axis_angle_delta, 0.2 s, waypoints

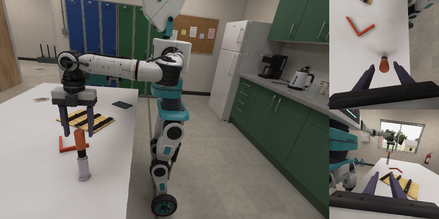R 424 -228 188, -9 99 -13, 100 9 0, 40. L 421 542 218, 0 1 -100, -100 -3 0, 70. Base. Camera 203 1110 578, -14 -91 -40, -99 11 11

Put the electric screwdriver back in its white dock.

left position: 0.0 0.1 3.9; rotation: -0.11 0.98 0.18 0.2
base: 0.0 0.0 0.0
